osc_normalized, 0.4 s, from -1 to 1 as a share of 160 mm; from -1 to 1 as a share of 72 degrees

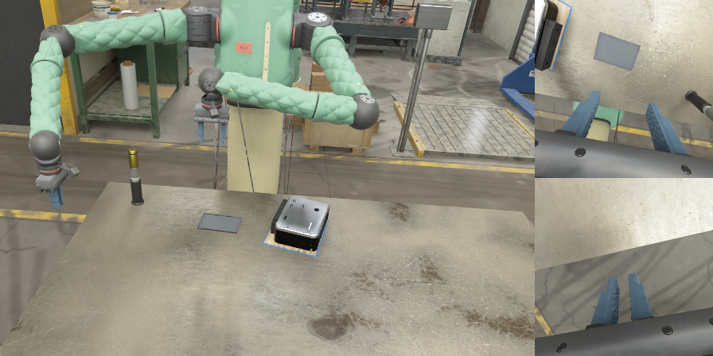R 826 -578 171, 0 0 -100, 100 0 0, 14. L 616 -112 332, 0 0 -100, 0 -100 0, 60. Base. Camera 2036 102 1041, -86 -1 -51, -4 100 5

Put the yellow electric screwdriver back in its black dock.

[0.000, 0.000, 0.000, 0.000, 0.000, 0.000, 0.75, 0.102, 0.560, 0.043, 0.000, 0.000, 0.000, -0.09, 0.000, 0.000, 0.000]
